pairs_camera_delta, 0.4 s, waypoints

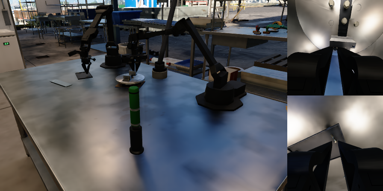R -381 -159 1392, -7 94 34, 7 34 -94, 12. L -52 -151 1285, 4 93 37, -96 -7 28, 8. Camera 438, -3 -92 -40

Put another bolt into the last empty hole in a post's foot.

R: position x=+1 y=-1 z=+0 rotation rx=+1.9 ry=-22.6 rz=-9.0 grip=-1 | L: position x=+0 y=+0 z=+0 grip=-8
